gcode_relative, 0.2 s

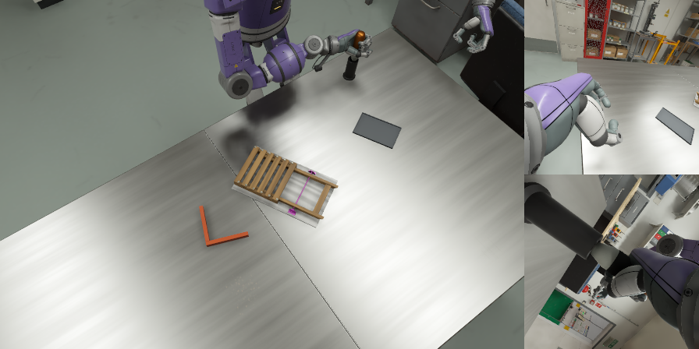R 299 233 152, 87 50 -3, -50 87 -6, 0, tips 36 65 102, 20 37 70, 5 35 70, -9 32 64. L 468 462 174, 0 -71 -71, -100 0 0, 15, tips 17 -26 107, 17 -68 107, 6 -44 74, -10 -40 66. Base. Camera 899 -590 1100, -39 22 -89, 55 84 -3

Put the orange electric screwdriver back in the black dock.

T1 G91 G1 X-0.2 Y-0.9 Z-2.6
T2 G91 G1 X0.0 Y0.0 Z0.0 A0.0 B0.0 C0.0 S15.8
